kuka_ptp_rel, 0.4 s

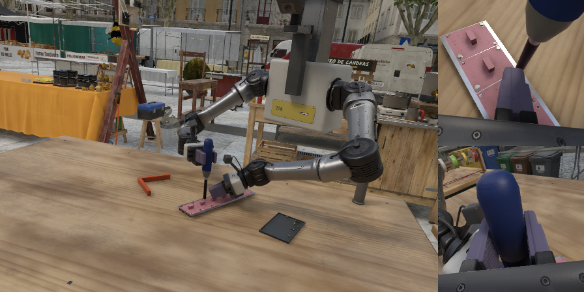R joints 45 34 -62 95 -37 23 -88, 551 -14 170, 26 96 3, 96 -26 -1, 31. L joints 66 31 -105 105 -6 -39 -95, 532 7 45, 67 -57 -48, -65 -76 0, 0. Torso joints 293. Base. Camera 1240 689 501, -69 -66 -28, -71 70 9

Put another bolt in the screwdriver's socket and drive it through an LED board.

R: GRIP(0.2)
